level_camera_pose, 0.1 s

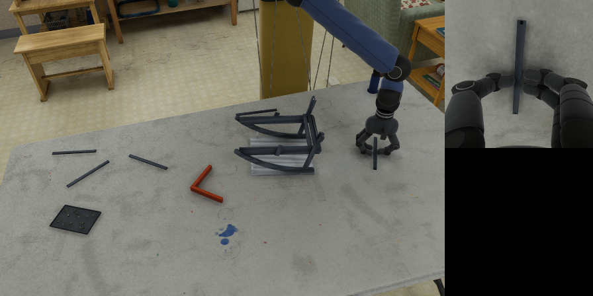R 516 1036 1095, 0 100 -1, -96 0 29, 14, tips 0 -19 159, 15 17 160, -15 18 160. Base. Camera 1038, -5 66 75, 100 7 0
R629759524500600499404500529014t500500500i500500500m500500500 B500500500

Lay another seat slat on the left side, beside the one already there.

R629759524500600499404500529007t500502500i500495500m500495500
